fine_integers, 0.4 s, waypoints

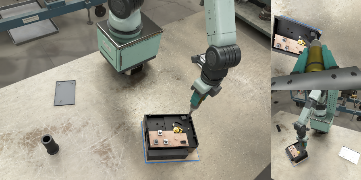R 472 -8 219, -1 3 -100, 0 100 3, 34. Camera 662 -489 829, -46 40 -80, 57 82 8
47165,-753,21946,31,-31327,-423,3366

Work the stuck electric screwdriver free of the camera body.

47141,-706,21944,22,-31316,-528,2373
